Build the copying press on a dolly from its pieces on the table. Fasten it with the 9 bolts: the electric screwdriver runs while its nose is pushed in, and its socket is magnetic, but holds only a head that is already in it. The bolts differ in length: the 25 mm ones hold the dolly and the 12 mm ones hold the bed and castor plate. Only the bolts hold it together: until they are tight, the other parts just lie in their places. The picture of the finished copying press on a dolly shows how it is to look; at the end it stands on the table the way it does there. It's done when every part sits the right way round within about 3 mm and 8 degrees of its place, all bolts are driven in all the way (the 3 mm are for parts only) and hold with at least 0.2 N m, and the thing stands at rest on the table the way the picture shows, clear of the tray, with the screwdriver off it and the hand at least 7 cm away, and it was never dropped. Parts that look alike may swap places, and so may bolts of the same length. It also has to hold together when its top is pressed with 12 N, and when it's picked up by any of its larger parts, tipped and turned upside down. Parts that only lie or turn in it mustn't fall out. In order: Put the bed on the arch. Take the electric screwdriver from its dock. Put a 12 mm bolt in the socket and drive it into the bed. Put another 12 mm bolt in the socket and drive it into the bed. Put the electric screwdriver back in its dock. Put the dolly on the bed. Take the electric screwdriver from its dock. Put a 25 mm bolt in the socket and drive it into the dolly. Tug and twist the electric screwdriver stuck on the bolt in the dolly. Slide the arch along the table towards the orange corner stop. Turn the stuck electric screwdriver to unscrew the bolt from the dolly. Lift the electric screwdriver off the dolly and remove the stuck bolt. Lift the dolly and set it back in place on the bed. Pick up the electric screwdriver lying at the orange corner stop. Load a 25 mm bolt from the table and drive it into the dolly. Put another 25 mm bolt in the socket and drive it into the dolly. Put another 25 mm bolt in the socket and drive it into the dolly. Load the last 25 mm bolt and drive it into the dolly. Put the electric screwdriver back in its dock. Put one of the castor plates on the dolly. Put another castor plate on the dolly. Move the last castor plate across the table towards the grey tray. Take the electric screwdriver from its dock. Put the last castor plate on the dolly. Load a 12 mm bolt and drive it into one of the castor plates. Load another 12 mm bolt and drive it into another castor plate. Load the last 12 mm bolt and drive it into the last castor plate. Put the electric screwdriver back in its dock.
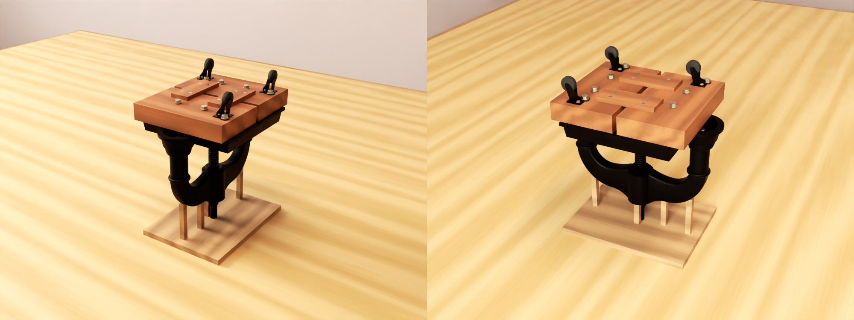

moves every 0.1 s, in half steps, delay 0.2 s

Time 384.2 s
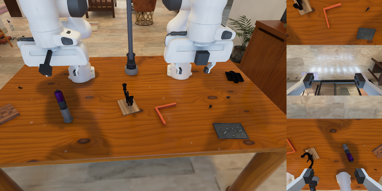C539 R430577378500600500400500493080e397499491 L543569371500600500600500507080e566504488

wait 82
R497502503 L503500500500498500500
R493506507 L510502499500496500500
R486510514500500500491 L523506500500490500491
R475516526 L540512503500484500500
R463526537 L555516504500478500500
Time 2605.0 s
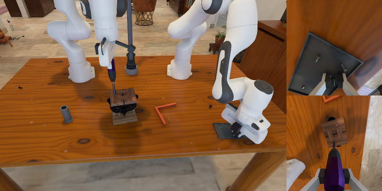C539 R467585412501600500496500400032e403498509 L617662380500600501550500413011e593529458

R500504500
R500506500
R500508500
R500510500
R500510500
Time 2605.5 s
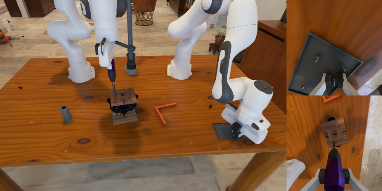C539 R467586412501600500496500400032e404498508 L617662380500600501550500413011e593529458

hold
R500508500
hold
hold
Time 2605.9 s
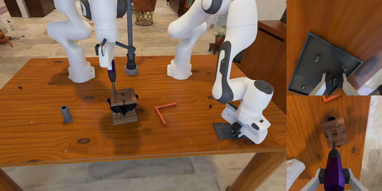C539 R467586412500600500497500400032e404498508 L617662380500600501550500413011e593529458

hold
R499510501
R500510500
hold
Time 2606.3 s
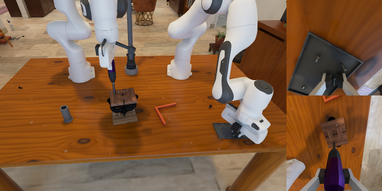C539 R467586412500600500496500400032e404498508 L617662380500600501550500413011e593529458

hold
hold
R497510500
hold
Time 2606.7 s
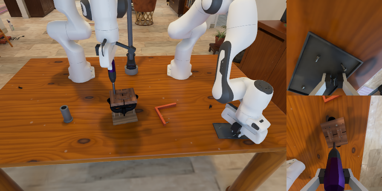C539 R467586412500600500496500400032e404498508 L617662380500600501550500413011e593529458

R499512499
hold
hold
R497512503
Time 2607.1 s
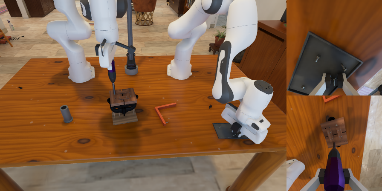C539 R467586412500600500497500400032e404498508 L617662380500600501550500413011e593529458

R500502500500500500500
R500500500
hold
hold
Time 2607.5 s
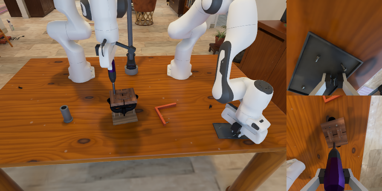C539 R467586412501600500497500400032e403498508 L617662380500600501550500413011e593529458

hold
R500504500
hold
hold
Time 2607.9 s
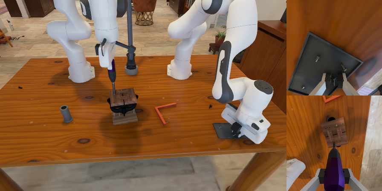C539 R467586412501600500497500400032e404498507 L617662380500600501550500413011e593529458

hold
hold
hold
hold
hold
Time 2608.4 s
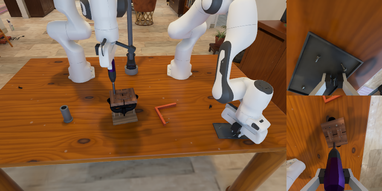C539 R467586412500600500497500400032e404498507 L617662380500600501550500413011e593529458

hold
hold
hold
hold
hold
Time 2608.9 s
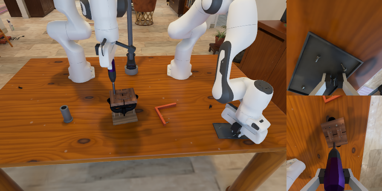C539 R467586412500600500497500400032e404498507 L617662380500600501550500413011e593529458

hold
hold
hold
hold
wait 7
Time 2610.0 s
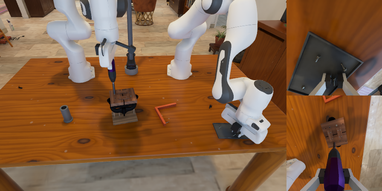C539 R467586412500600500497500400032e404498507 L617662380500600501550500413011e593529458

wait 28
R500502500
hold
R500500500
R500498500
R499496501
R499494501
R500492500
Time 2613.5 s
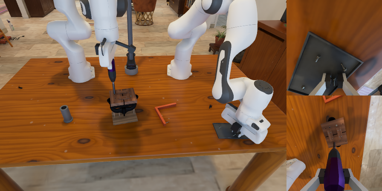C539 R467585412500600500497501400032e404498508 L617662380500600501550500413011e593529458

R501492499
hold
hold
hold
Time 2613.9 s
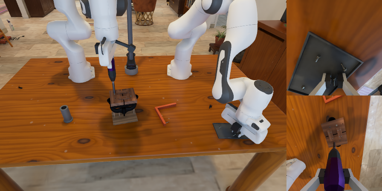C539 R467584412501600500497500400032e403498508 L617662380500600501550500413011e593529458

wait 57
R499498501
hold
R500498503
R500498503499500499500
hold
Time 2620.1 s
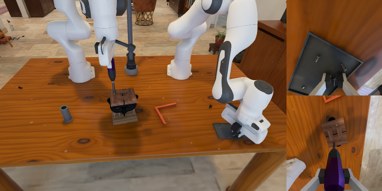C539 R467584412501600500497500400032e403498508 L617662380500600501550500413011e593529458

R499500501
hold
R499502499
hold
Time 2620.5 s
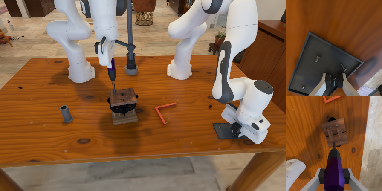C539 R467585413501600500497500400032e403498509 L617662380500600501550500413011e593529458

R501502499
hold
R500502500
hold
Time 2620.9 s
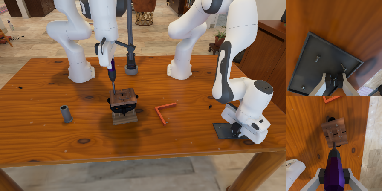C539 R467585412501600500497500400032e403498509 L617662380500600501550500413011e593529458

R499502501
hold
hold
hold
hold
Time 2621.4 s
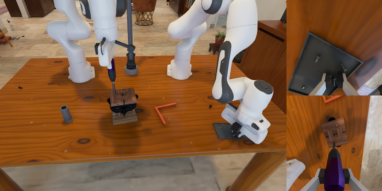C539 R467585413501600500497500400032e403498509 L617662380500600501550500413011e593529458

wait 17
R500500500
hold
R501496499
R500494500
R500494500499500501500
R500494503497500500500
R501496504497500500500
R501496504497500500500
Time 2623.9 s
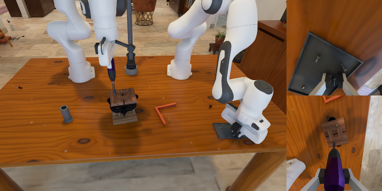C539 R467585413501600499497500400032e403498509 L617662380500600501550500413011e593529458

R500498503497500500500
R499498504497500500500
R500500506497500500500
R501498504497500500500
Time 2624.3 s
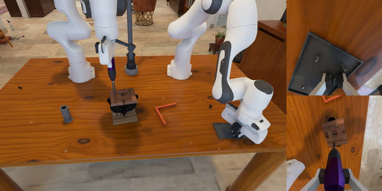C539 R467585413501600497497497400032e403498511 L617662380500600501550500413011e593529458

R500498503497500500500
hold
R501498501
R500498500
